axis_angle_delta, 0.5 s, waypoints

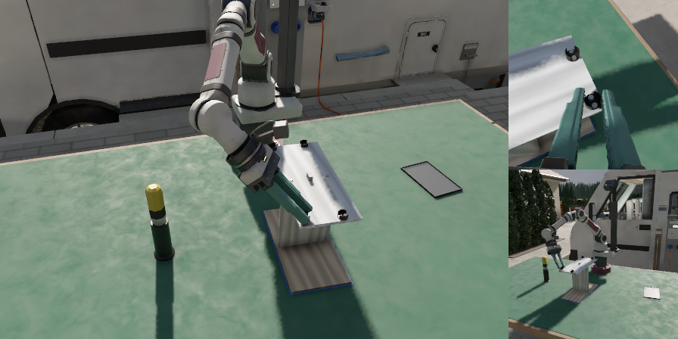R 520 -57 217, 36 60 -71, 85 -52 -1, 19. Camera 1079 -308 745, -78 22 -58, 27 96 0

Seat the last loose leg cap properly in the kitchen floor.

position: 0.2 -0.1 -0.1; rotation: 0.26 0.33 -0.90 3.5; gripper: 1.6
